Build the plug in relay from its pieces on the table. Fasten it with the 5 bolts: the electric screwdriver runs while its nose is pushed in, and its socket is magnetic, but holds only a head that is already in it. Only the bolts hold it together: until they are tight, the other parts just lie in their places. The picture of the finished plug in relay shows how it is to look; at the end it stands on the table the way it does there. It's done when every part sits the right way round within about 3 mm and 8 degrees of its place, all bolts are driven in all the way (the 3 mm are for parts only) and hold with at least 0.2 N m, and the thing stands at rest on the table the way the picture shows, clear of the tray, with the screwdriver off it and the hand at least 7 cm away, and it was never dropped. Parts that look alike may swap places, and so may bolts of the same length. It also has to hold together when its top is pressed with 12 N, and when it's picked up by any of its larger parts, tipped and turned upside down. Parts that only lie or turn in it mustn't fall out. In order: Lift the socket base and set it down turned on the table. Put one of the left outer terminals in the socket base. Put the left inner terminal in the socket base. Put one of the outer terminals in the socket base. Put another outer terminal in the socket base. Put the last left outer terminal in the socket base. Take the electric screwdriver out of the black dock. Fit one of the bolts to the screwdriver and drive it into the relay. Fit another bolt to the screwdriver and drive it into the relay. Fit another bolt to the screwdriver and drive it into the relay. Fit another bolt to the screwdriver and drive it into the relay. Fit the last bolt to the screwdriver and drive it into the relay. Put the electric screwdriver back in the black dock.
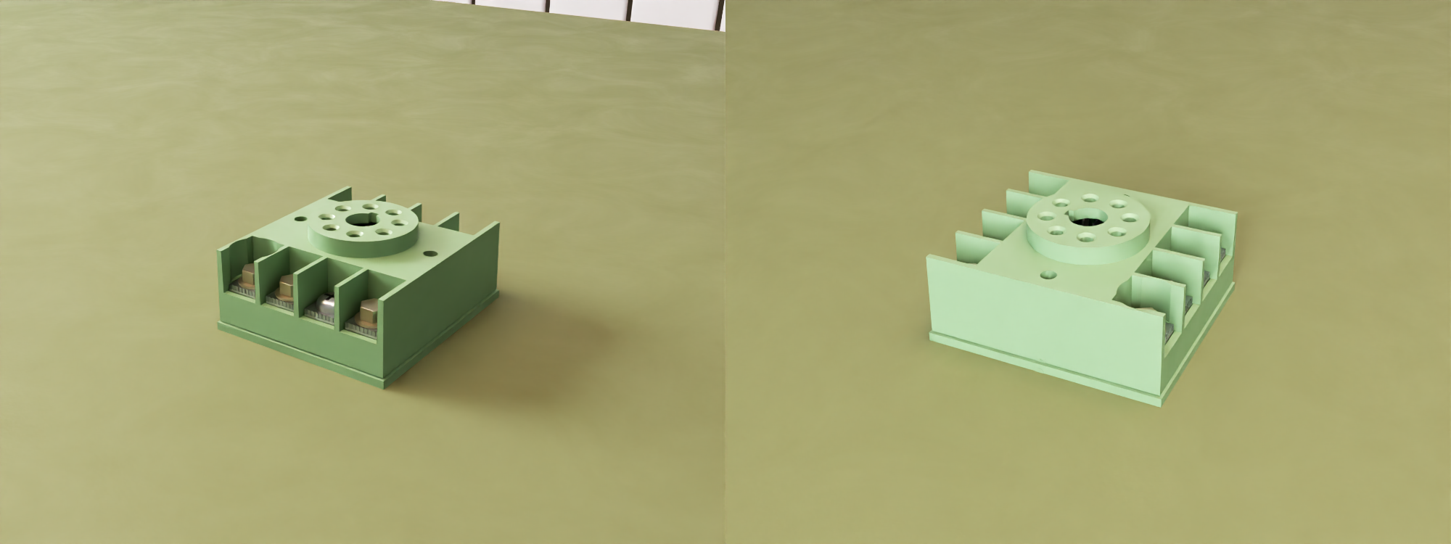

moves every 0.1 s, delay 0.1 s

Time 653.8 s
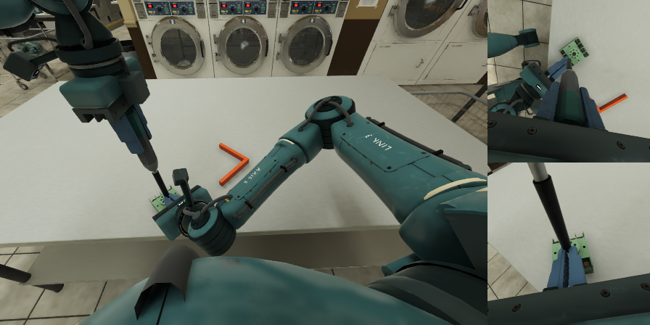C546 R453601314436549559568500574004e544553327 L454557315502600500502500600028e394513269 E483546

L500503500
L500503500
L500504500
hold
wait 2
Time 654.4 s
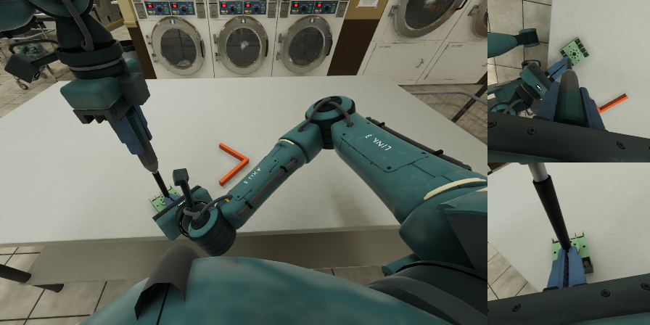C546 R453601314436549559568500574001e544553327 L454557315503600500502500600028e393513269 E483546

hold
Le498511503
hold
hold
